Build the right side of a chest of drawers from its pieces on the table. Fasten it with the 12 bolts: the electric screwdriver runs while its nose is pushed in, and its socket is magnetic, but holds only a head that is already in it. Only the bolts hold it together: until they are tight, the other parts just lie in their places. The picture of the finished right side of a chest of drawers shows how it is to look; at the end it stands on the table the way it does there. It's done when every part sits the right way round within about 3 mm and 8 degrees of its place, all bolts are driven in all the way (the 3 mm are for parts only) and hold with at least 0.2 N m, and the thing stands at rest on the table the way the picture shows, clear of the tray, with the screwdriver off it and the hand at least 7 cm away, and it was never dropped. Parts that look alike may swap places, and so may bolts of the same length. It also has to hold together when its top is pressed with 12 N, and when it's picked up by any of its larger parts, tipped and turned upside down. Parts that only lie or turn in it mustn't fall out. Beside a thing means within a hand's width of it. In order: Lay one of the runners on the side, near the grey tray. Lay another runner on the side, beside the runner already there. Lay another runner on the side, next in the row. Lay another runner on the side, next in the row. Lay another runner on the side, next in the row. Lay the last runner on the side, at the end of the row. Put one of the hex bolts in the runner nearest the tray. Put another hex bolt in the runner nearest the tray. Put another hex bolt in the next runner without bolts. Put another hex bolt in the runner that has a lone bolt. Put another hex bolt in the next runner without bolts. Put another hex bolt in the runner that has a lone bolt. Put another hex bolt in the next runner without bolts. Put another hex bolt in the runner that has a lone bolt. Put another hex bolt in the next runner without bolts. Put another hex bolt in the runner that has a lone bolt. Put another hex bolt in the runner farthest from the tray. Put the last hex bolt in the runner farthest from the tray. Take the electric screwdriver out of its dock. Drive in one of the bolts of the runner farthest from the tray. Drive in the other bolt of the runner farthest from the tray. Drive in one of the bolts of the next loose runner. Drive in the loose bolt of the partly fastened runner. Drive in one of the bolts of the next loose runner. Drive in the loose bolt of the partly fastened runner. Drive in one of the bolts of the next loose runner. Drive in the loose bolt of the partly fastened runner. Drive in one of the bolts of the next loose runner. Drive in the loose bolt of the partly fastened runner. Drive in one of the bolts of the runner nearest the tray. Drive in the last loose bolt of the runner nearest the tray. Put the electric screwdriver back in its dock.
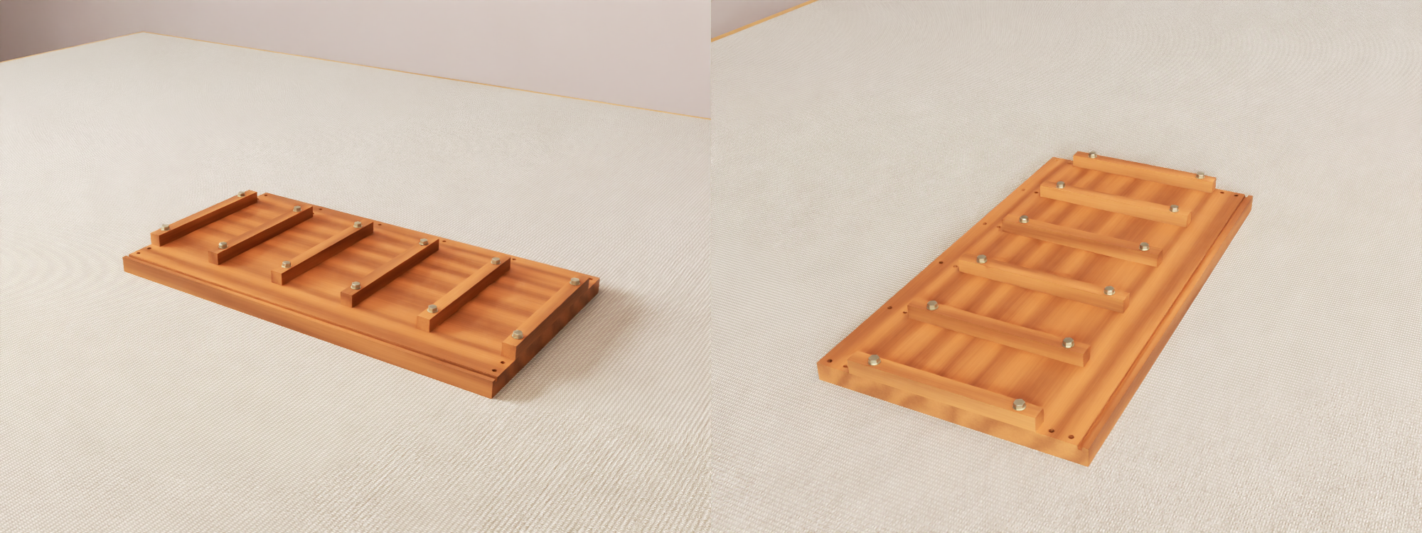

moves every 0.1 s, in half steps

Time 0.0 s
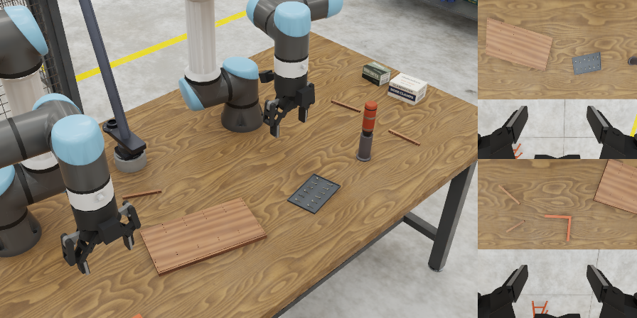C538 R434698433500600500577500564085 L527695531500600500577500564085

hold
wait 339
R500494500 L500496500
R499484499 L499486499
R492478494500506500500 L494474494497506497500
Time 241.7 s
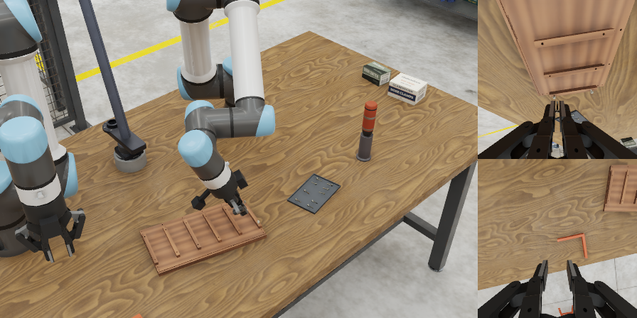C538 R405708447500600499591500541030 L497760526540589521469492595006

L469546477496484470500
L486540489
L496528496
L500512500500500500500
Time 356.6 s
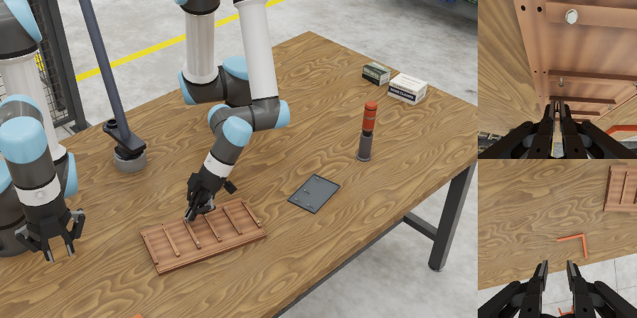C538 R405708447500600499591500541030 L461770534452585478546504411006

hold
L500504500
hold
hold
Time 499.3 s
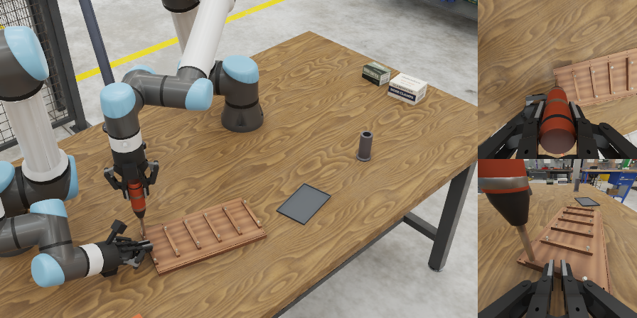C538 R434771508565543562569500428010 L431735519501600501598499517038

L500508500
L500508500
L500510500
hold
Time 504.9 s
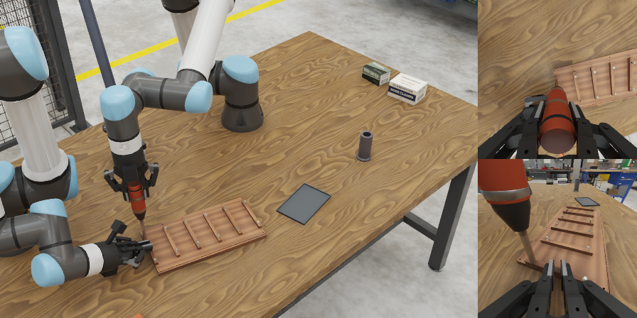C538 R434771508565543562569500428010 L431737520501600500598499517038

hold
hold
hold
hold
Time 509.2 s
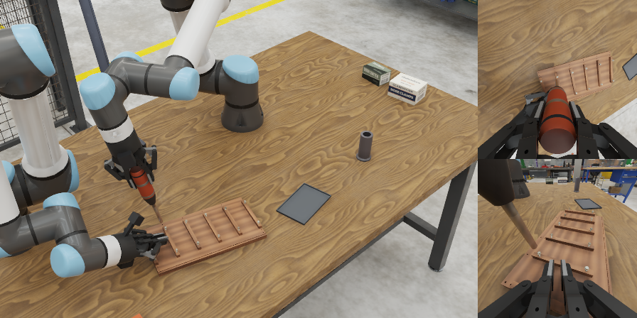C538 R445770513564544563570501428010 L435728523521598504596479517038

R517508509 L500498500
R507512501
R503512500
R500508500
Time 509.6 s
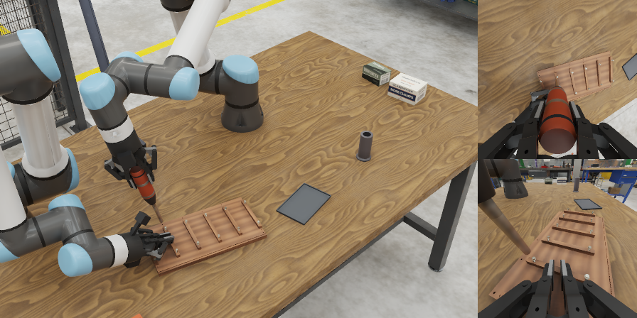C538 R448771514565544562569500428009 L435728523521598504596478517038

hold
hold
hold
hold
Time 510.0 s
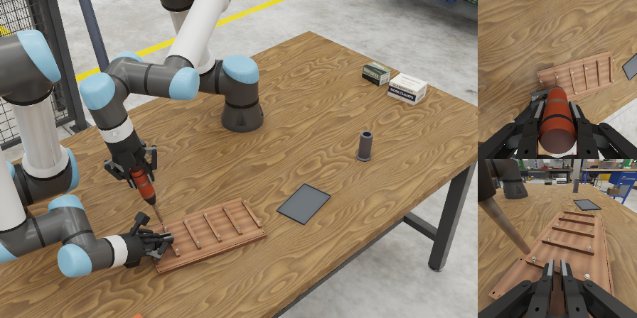C538 R448771514565543562569500428009 L435728523521598504596478517038

hold
hold
hold
hold
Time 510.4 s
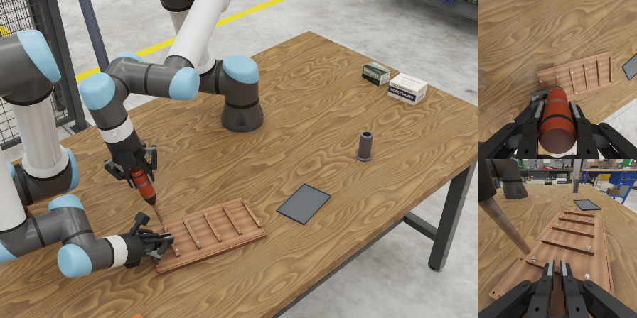C538 R448771514565543562569500428009 L435728523521598504596478517038

hold
hold
hold
hold
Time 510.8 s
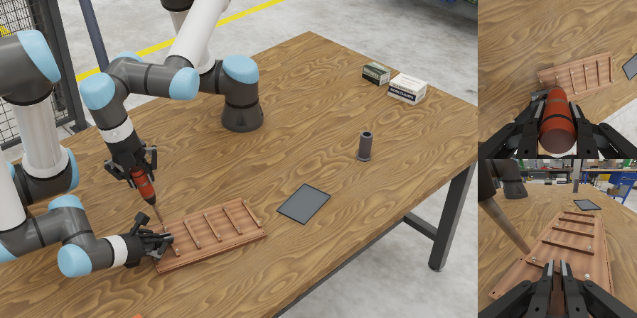C538 R448771514565543562569500428009 L435728523521598504596478517038

hold
hold
hold
hold
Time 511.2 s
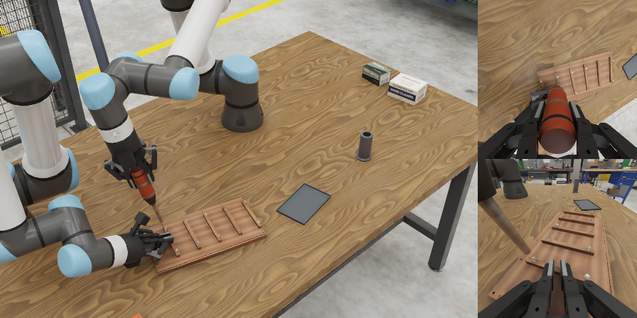C538 R448771514565543562569500428009 L435728523521598504596478517038

hold
hold
hold
hold
hold
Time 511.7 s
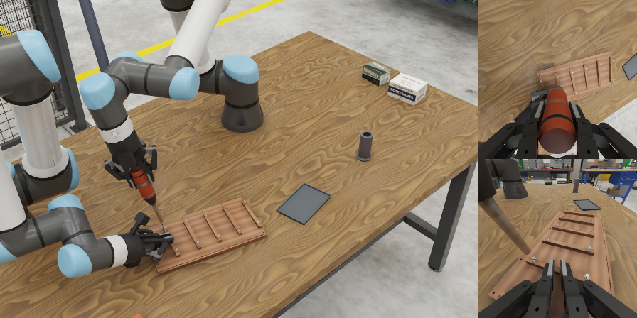C538 R448771514565543562569500428009 L435728523521598504596478517038

hold
hold
hold
hold
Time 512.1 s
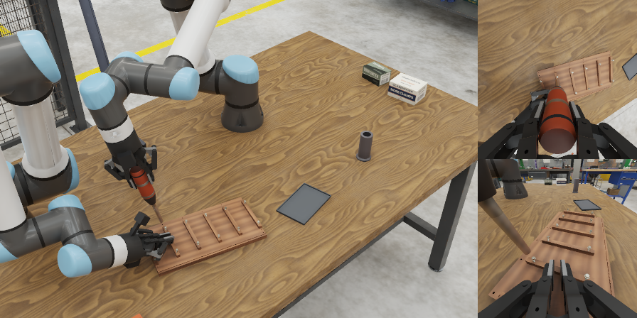C538 R448771514565543562569500428009 L435728523521598504596478517038

hold
hold
hold
hold
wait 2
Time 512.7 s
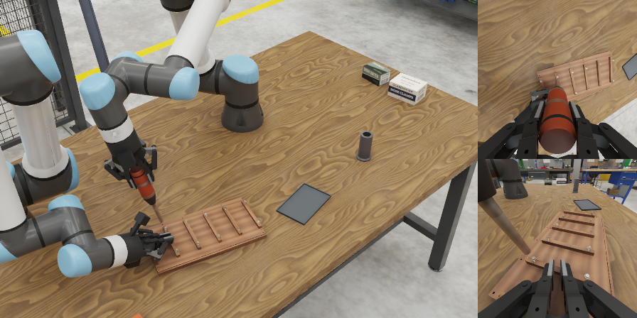C538 R448771514565543562569500428009 L435728523521598504596478517038

hold
hold
hold
hold
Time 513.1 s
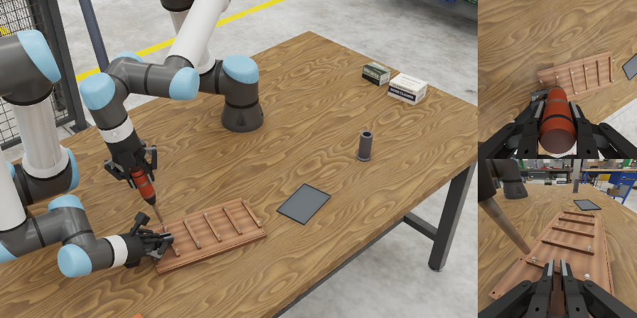C538 R448771514565543562569500428009 L435728523521598504596478517038

L501504501
L503510503
L506518506
L507524507
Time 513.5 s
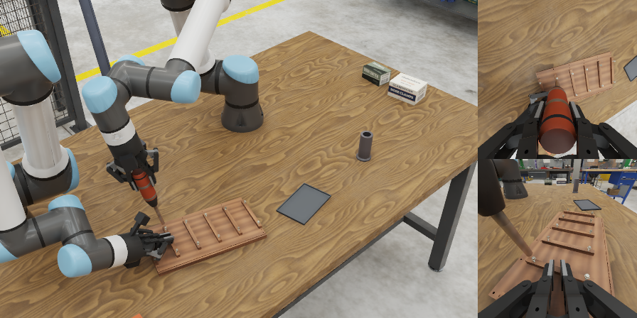C538 R448771514565543562569500428009 L436731524521598504596479517038

L504522504
L501516501
L500508500
L500506500
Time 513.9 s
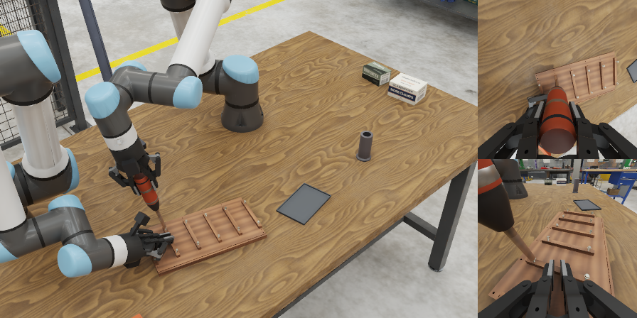C538 R448771514565543562569500428009 L437735524521598504596478517038

hold
L503500500
L506500500
L506498500
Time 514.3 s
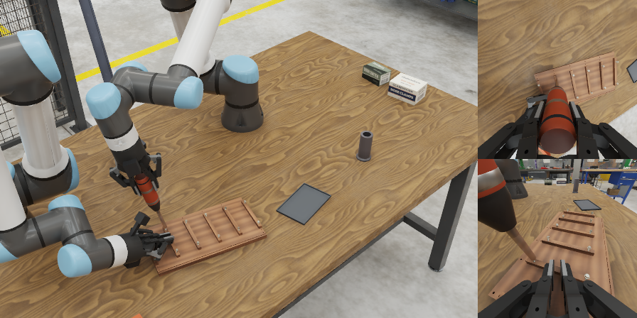C538 R448771514565543562569500428009 L437735524521598504596479517038

L510498501499500504500
L517496503496500510500
L525498503496500516500
L527500504496500518500
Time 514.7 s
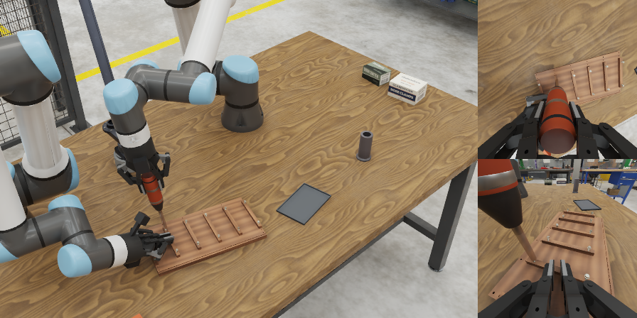C538 R448771514565543562569500428009 L441735525510599502598489517038

L525500503497500517500
L520504503497502514500
L514508503497500508500
L506510503
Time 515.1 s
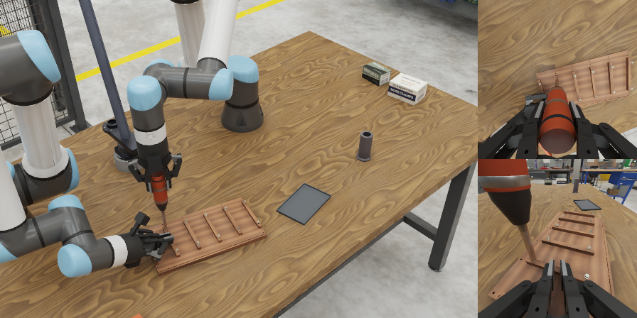C538 R448771514565543562569500428009 L445735526501600500598499517038

L500510500
hold
hold
L500508500
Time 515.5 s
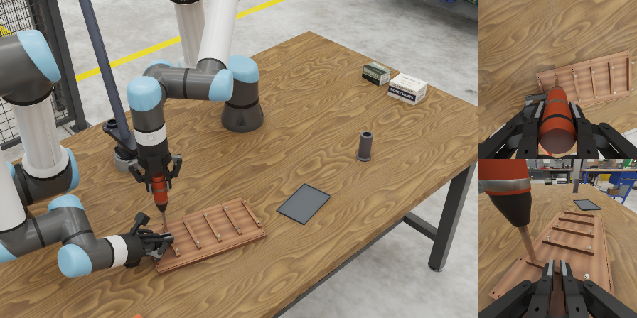C538 R448771514565543562569500428010 L445736526501600500598499517038

hold
hold
hold
L500508500
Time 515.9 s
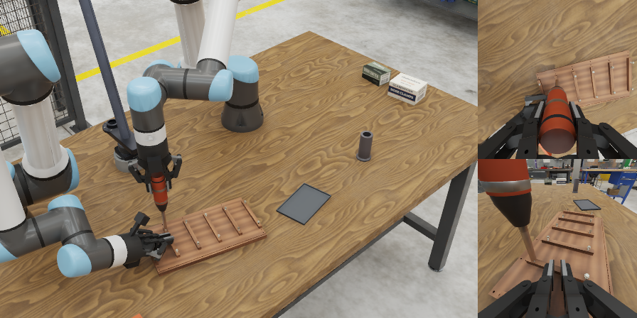C538 R447771514565543562569500428010 L445736526501600500598499517038

R501500501500500500500 L500498500500500500500
hold
hold
hold
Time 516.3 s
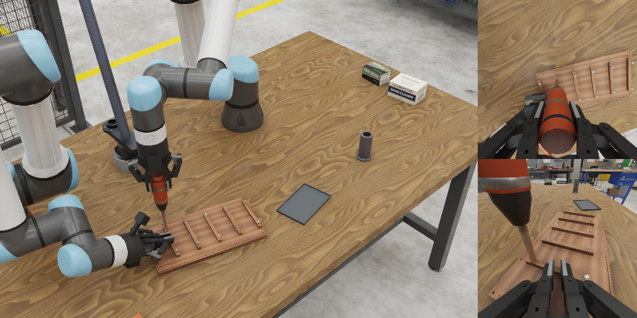C538 R448771514565543562569500428010 L445735526501600500598499517038

hold
hold
hold
hold
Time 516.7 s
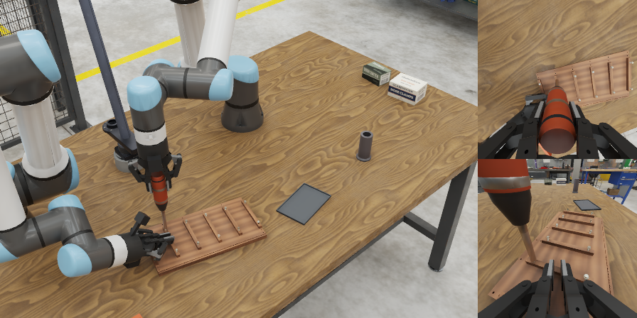C538 R448771514565543562569500428010 L445735526501600500598499517038

hold
hold
hold
hold
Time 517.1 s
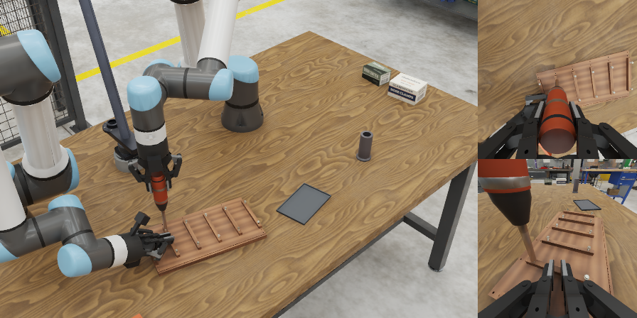C538 R448771514565543562569500428010 L445735526501600500598499517038

hold
hold
hold
hold
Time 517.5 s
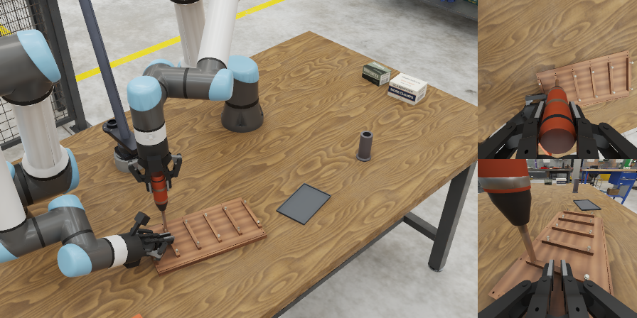C538 R448771514565543562569500428010 L445735526501600500598499517038

hold
hold
hold
hold
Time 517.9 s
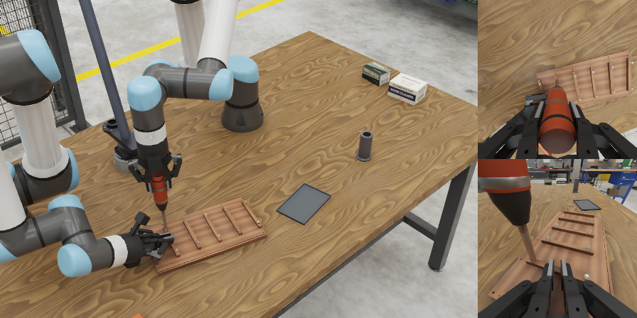C538 R448771514565543562569500428010 L445735526501600500598499517038

hold
hold
hold
hold
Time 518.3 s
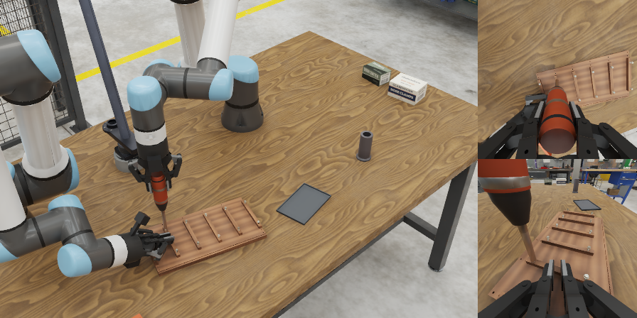C538 R448771514565543562569500428010 L445735526501600500598499517038

hold
hold
hold
hold
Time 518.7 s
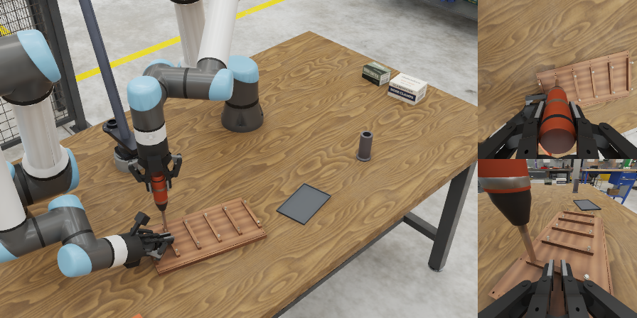C538 R448771514565543562569500428010 L445735526501600500598499517038

hold
hold
hold
hold
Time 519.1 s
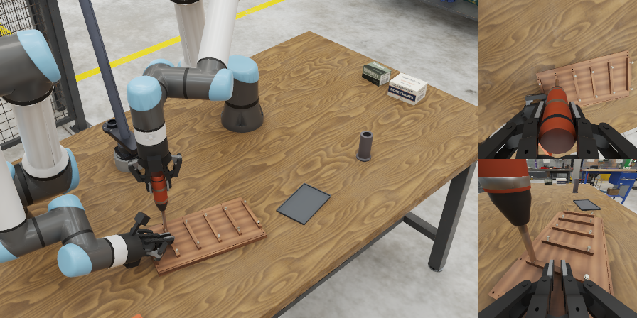C538 R448771514565543562569500428010 L445735526501600500598499517038

hold
hold
hold
hold
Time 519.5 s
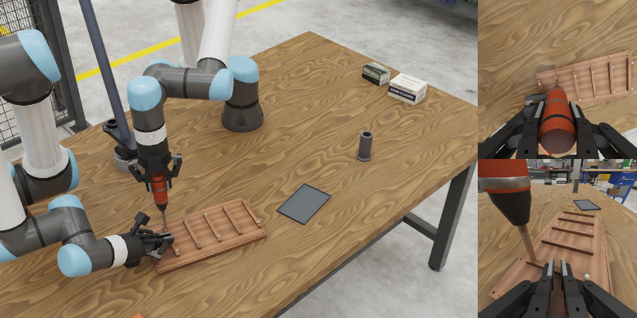C538 R448771514565543562569500428010 L445735526501600500598499517038

hold
hold
hold
hold
